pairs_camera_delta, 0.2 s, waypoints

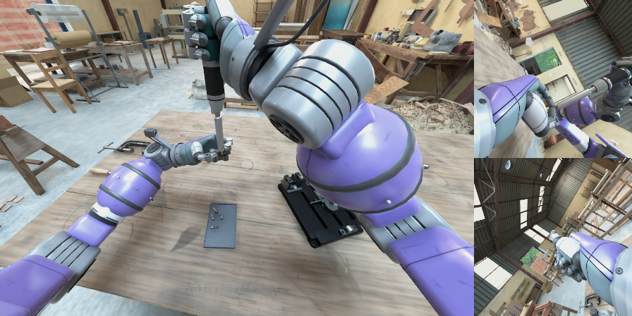R -99 -184 209, -97 -22 4, 20 -75 64, 0, tips 54 100 78, 22 35 61, 5 32 59, -12 29 55. L -30 -8 350, 58 31 -76, -79 46 -41, 0, tips 18 -40 106, 19 -55 107, 7 -45 64, -10 -43 56. Base. Head 10 42. Camera 514, 0 -74 -67

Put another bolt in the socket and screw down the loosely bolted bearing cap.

R: position x=+0 y=-1 z=-1 rotation rx=-0.1 ry=+0.5 rz=+0.2 thumb thumb_x=+0 thumb_y=+0 thumb_z=+0 index index_x=+0 index_y=+2 index_z=-2 middle middle_x=+0 middle_y=+4 middle_z=-2 ring ring_x=+0 ring_y=+3 ring_z=-3 | L: position x=+0 y=+0 z=+0 rotation rx=+0.0 ry=-1.3 rz=-1.4 grip=+1 thumb thumb_x=+0 thumb_y=-4 thumb_z=-2 index index_x=+0 index_y=+3 index_z=-2 middle middle_x=+0 middle_y=+0 middle_z=+0 ring ring_x=+0 ring_y=+1 ring_z=+0 | base forward=+0 left=+0 turn_left=+0.0
